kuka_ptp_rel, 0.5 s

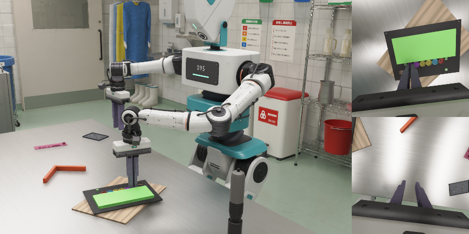R joints 72 59 -68 118 84 -100 57, 401 -260 898, 0 0 -100, 0 -100 0, 34. L joints 67 14 -70 66 64 -93 124, 548 86 789, 0 0 -100, 97 -24 0, 5. Torso joints 332. Base. Camera 1228 1176 1400, -60 -75 -27, -78 62 1

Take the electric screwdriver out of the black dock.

L: PTP_REL {A1 1.70, A2 0.43, A3 1.25, A4 1.58, A5 0.94, A6 -2.74, A7 0.63}
L: GRIP(7.6)
